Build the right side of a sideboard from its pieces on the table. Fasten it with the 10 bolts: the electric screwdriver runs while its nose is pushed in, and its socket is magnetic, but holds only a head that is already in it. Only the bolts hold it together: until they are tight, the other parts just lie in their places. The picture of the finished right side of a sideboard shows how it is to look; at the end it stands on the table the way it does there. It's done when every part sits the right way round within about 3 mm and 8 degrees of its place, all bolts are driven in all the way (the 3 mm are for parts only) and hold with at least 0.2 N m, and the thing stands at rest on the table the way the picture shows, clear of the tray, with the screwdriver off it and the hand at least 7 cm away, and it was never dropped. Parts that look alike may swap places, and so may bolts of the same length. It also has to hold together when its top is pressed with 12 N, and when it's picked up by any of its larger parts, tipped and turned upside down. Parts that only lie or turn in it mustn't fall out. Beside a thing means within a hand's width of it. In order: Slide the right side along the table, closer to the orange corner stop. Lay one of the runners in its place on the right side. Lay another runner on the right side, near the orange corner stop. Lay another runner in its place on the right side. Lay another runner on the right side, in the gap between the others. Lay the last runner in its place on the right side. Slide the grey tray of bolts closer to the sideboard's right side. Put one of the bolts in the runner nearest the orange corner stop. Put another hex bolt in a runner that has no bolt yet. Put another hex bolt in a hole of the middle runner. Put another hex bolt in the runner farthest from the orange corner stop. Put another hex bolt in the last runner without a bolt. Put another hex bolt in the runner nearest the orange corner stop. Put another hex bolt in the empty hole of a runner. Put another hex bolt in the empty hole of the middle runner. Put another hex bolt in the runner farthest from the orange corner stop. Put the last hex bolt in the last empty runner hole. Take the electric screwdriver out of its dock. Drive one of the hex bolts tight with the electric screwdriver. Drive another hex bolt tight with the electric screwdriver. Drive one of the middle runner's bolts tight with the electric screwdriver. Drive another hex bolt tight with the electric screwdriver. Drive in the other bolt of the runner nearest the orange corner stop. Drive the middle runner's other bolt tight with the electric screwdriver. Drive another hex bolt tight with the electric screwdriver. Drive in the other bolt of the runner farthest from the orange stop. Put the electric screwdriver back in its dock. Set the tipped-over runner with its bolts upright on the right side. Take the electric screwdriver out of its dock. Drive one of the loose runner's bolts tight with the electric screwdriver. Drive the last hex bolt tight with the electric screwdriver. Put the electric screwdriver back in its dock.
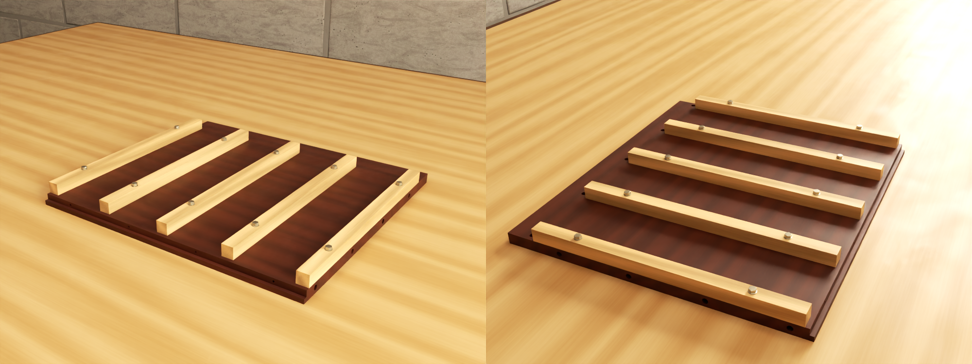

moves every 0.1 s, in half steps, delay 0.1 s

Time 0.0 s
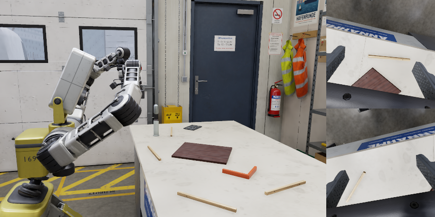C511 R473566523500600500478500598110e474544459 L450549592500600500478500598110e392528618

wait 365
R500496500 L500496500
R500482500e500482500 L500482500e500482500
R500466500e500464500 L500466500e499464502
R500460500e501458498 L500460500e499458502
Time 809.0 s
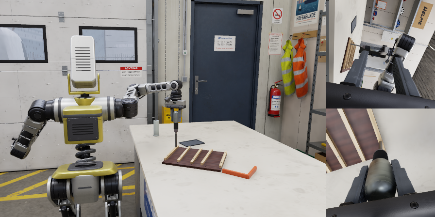C511 R521594637501600500409501542035e455551666 L369588663598500521500400500040e307624589

hold
hold
R500510500
hold
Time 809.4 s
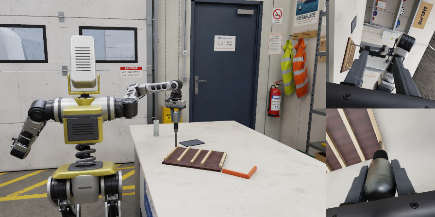C511 R521594637501600500409501542035e455551666 L369588663598500521500400500040e307624589

hold
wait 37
R499508502
R499502502500498503500
R500498500500496503500
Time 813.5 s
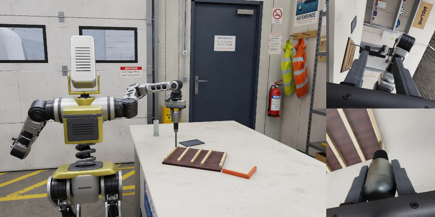C511 R521594637501600500409501542035e455551666 L369588663598500521500400500040e307624589

R498498499502492501500
R498484499
R499460502e494454488
R500448500e493442484
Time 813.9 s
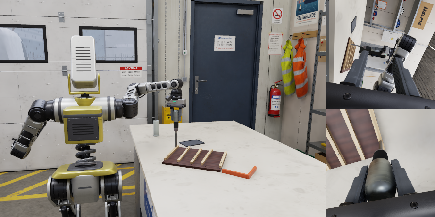C511 R521591637500600500408500538035e456550666 L369588663598500521500400500040e307624589

R500458497
R500466500
R500460503e496470492
R500460500e493460487
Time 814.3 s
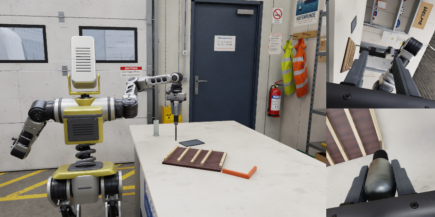C511 R521582637500600500408500538035e455541663 L369588663598500521500400500040e307625590

R498466499e493464484
R498478499
hold
R500498500
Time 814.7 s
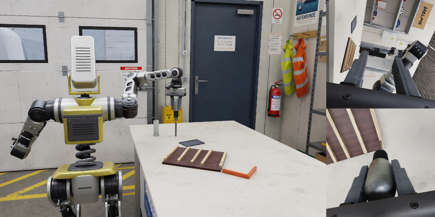C511 R521576637500600500408500538035e454534660 L369588663598500521500400500040e307624589

hold
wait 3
B501500500
B506500500
B513500500
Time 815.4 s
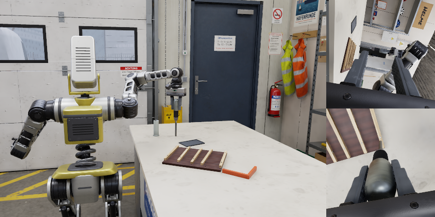C511 R521576638500600500408500538035e454534660 L369588663598500521500400500040e307624590

B521500500
B528500500
B534500500
B540500501
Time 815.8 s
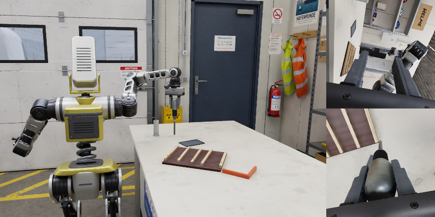C511 R519576646500600500408500538035e452534669 L367588671598500521500400500040e305624598

R499498502 B546500501
B552500500
B557500500
B560500501
